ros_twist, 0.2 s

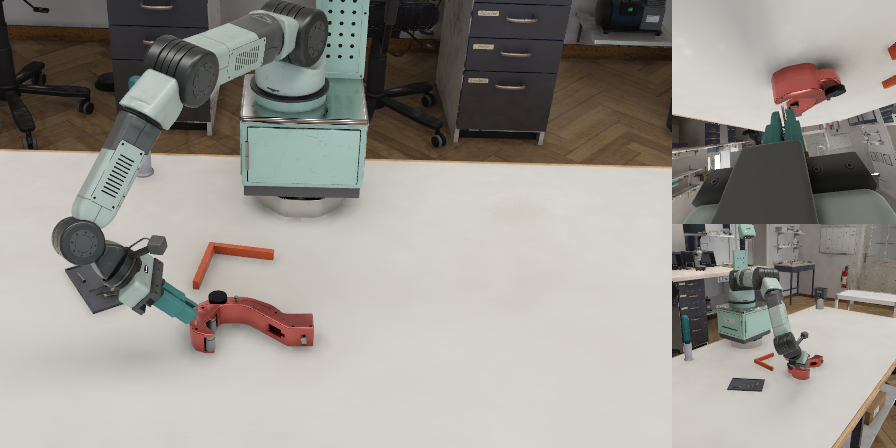R 514 -198 85, -5 74 -67, -100 -5 1, 8. Camera 1730 -39 1091, -83 6 -56, 4 100 5

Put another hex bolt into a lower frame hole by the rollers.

twist: {linear: {x: -0.007, y: 0.003, z: -0.006}, angular: {x: 0.00, y: 0.00, z: 0.00}}
gripper: {position: 0.006}
